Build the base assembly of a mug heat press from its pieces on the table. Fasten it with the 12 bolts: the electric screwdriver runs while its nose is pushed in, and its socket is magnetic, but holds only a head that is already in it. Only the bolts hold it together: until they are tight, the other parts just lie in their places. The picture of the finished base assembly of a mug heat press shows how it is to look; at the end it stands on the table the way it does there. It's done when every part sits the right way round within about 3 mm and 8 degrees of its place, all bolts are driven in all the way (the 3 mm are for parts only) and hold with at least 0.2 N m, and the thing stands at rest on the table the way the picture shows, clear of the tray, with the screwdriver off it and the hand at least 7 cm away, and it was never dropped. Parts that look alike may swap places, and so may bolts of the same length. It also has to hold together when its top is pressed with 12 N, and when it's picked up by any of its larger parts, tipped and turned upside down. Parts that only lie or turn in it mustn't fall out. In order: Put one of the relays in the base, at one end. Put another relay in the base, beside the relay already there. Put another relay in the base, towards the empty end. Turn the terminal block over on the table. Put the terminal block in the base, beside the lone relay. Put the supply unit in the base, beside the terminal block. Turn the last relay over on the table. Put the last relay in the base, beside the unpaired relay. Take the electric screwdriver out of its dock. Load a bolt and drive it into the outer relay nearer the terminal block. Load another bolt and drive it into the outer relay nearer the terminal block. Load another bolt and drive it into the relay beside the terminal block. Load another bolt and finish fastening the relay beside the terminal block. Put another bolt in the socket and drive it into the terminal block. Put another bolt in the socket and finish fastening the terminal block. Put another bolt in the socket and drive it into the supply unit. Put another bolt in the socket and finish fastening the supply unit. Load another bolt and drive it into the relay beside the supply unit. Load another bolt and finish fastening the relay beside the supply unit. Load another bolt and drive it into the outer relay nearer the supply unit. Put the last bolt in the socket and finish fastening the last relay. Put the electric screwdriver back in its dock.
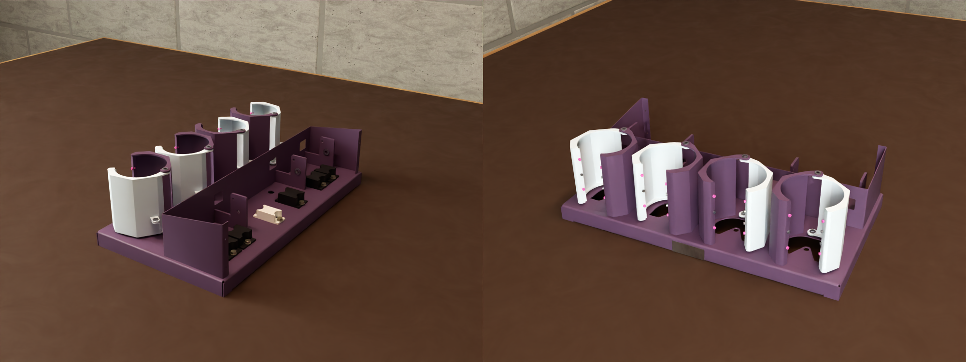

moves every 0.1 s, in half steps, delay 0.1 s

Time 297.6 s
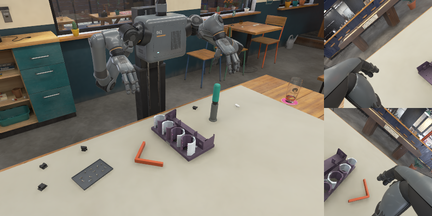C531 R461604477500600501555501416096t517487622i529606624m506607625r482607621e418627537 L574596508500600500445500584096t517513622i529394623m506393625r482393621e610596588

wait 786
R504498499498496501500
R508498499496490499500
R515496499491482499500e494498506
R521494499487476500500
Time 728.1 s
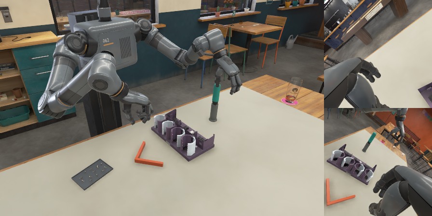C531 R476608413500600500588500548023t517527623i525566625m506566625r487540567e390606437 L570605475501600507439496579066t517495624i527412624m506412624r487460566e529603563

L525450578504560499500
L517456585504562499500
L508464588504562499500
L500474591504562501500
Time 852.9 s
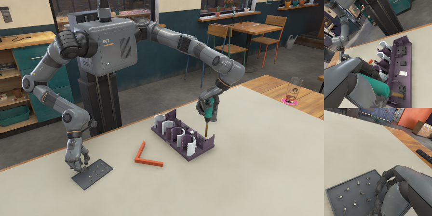C531 R413676421526597502482507402003t517532607i525560609m506544575r487541566e337613503 L551634465509599487597489481028t517475623i526429624m506431624r486457556e532576541

Li500514497m499511496
Li500514497m499511496
Li500514496m499511496
Li500514496m499511496
Li500514496m499511496
Li500514497m499511496
Li500514497m499511496
Li500514497m499511496
Li500514496m499511496
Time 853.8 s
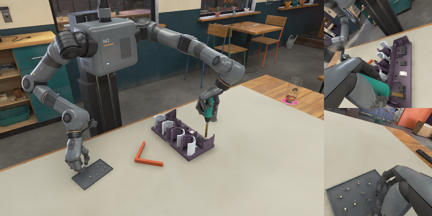C531 R413676421526597502482507402003t517532607i525560609m506544575r487541566e337613503 L551634465509599487597489481028t517475623i526429624m506431624r486457556e532576541

Li500514496m499511496
Li500514496m499511496
Li500514497m499511496
Li500514497m499511496
Li500514497m499511496
Li500514496m499511496
Li500514496m499511496
Li500514496m499511496
Li500514496m499511496
Li500514497m499511496
Li500514497m499511496
Li500514497m499511496
Li500514496m499511496
Li500514496m499511496
Li500514496m499511496
Li500514497m499511496
Li500514497m499511496
R503504501 L498500501i500514497m499511496
R508510504 L498502501i500514496m499511496
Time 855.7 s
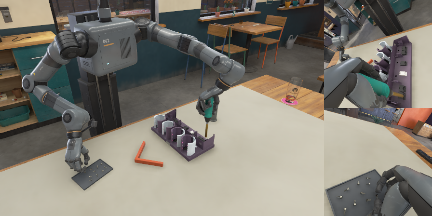C531 R413676421526597502482507402003t517532607i525560609m506544575r487541566e337613503 L551634465509599487597489481028t517475623i526429625m506431624r486457556e532576541

R514516504 L498506501i500514496m499511496
R516520503 L501510502i500514496m499511496
R511520502 L501512502i500514497m499511496
R504516501 L501510502i500514497m499511496
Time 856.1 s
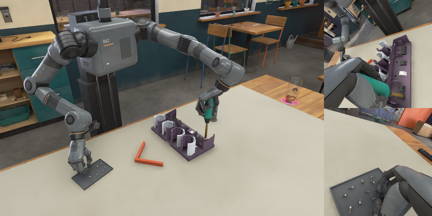C531 R416679422526597502482507402003t517532607i525560609m506544575r487541566e340615503 L551636465509599487597488481028t517475623i526429624m506431624r486457556e532577541

R500510500 L498506501i500514497m499511496
R498506501 L498502501i500514496m499511496
L500500500i500514496m499511496
Rt500501500i500499500 Li500514496m499511496
